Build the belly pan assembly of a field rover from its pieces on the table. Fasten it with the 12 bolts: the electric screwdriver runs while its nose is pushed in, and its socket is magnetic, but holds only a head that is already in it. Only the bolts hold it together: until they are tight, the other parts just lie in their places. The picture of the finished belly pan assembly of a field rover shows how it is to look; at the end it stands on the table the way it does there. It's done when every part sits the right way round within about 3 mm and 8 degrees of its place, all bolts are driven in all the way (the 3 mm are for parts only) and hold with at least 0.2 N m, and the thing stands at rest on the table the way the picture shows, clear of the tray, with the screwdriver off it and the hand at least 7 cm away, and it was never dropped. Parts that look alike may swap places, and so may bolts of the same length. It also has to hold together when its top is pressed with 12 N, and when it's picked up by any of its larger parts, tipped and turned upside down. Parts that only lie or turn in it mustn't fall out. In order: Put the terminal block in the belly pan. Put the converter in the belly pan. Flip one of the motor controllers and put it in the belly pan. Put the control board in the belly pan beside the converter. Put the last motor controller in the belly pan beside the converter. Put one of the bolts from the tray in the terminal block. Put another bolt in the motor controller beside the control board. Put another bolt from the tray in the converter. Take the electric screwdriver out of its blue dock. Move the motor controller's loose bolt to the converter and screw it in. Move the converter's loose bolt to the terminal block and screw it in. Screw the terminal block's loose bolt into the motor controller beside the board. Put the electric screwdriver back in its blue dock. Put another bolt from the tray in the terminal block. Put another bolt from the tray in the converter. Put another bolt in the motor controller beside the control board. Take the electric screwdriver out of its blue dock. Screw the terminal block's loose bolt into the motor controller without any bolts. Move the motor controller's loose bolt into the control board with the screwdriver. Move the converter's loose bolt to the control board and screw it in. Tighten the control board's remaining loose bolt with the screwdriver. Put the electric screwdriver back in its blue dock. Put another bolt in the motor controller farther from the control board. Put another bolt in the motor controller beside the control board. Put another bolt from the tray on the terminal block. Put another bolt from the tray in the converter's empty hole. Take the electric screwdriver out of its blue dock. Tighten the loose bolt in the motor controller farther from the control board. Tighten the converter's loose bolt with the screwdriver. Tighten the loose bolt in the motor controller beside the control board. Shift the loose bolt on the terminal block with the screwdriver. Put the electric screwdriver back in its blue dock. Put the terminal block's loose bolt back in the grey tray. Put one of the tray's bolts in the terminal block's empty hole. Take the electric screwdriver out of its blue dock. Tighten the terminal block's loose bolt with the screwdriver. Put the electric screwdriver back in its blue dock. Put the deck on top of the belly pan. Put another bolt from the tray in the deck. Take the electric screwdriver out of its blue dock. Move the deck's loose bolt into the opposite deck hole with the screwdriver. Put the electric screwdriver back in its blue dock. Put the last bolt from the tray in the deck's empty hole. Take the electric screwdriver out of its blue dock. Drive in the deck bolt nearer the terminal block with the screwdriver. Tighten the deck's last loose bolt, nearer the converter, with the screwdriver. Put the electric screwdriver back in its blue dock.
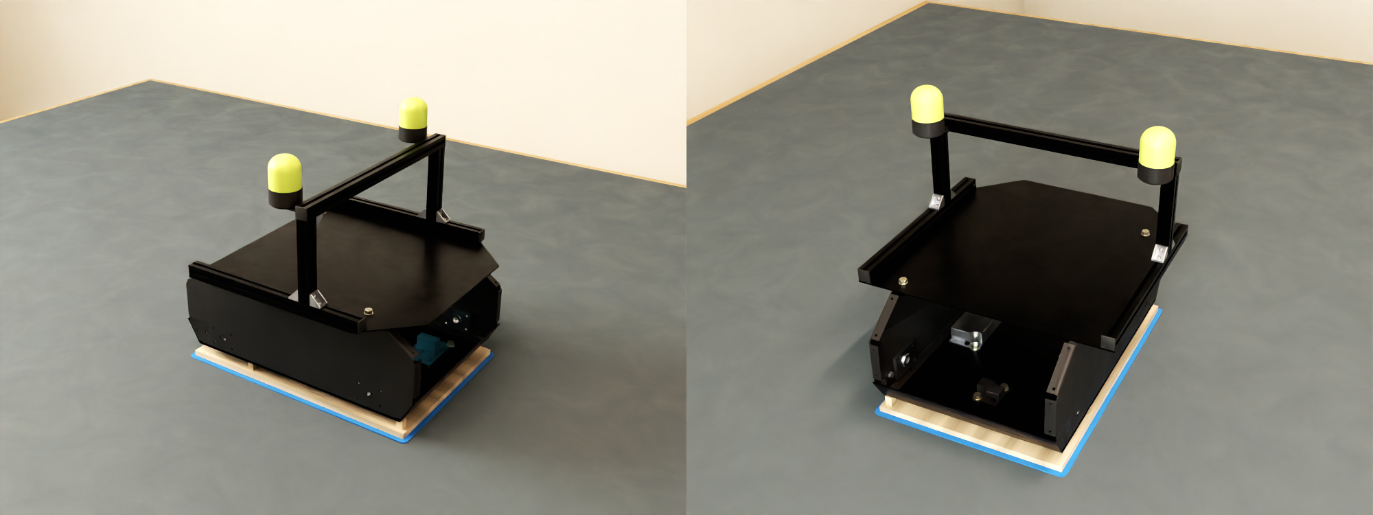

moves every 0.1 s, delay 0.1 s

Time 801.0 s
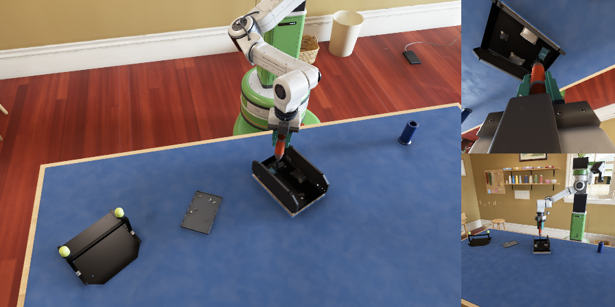C548 R544722457499600500401499516030e516671538

hold
hold
R500501500
R500500500
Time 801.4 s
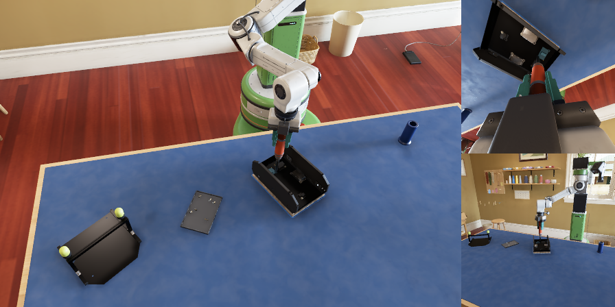C548 R544722457499600500401499516030e516671538

R500499500500500500500
hold
hold
hold
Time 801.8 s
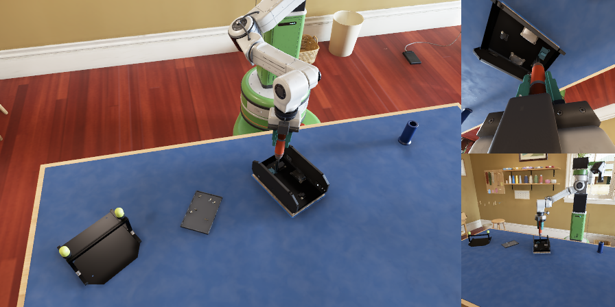C548 R544722457499600500401499516030e516670538

hold
hold
hold
hold
